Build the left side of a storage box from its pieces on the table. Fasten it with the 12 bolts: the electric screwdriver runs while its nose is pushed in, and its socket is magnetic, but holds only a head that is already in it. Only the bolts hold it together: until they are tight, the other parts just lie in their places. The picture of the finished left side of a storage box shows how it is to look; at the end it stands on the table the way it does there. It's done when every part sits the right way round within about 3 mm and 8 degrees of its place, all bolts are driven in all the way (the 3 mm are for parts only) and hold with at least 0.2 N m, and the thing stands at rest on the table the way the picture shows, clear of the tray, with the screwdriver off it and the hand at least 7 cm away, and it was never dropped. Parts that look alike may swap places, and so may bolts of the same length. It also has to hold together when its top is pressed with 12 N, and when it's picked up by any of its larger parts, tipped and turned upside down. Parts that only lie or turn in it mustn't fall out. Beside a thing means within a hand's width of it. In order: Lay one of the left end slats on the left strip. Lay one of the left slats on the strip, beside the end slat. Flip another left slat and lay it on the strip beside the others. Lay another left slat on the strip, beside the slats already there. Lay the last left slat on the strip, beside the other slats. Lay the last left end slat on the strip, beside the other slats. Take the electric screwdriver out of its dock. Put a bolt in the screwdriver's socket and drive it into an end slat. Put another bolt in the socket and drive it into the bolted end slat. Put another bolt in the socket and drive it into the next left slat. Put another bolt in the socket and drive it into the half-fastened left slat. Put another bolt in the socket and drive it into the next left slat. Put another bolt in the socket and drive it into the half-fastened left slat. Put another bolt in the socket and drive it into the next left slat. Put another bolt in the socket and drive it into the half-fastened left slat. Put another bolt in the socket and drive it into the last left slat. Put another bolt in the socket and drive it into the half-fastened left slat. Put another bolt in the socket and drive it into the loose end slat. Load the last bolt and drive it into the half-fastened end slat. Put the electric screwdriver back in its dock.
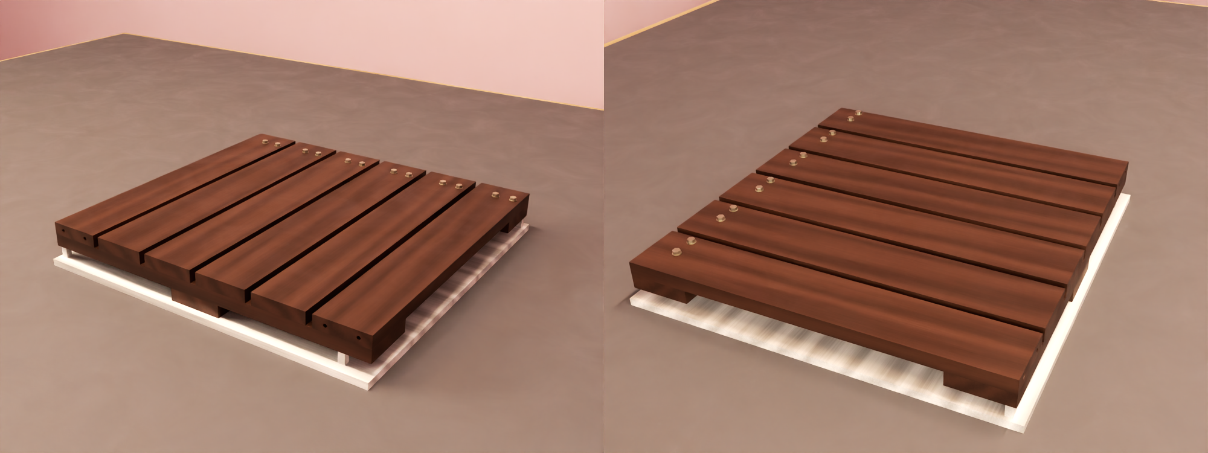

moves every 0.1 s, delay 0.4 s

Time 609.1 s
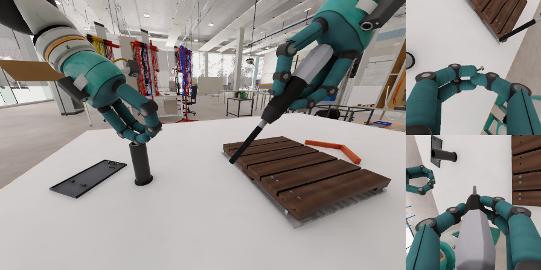C520 R536505305439579498578561516018t500483644i512518646m488518646e629454262 L483525304562578505567450445000t500505629i512497630m488498629e384454265 E496520

R492504497 L506506497
R495503498 L502502499
R498501500
hold
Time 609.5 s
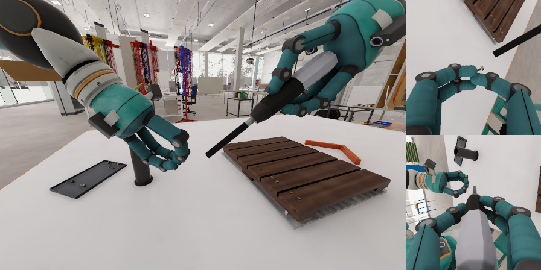C520 R528505304423564498563576519018t500483644i512518646m488518646e630456259 L491533301564576505566448447000t500505629i512497630m488498629e388458274 E496520

R500500500
hold
hold
hold
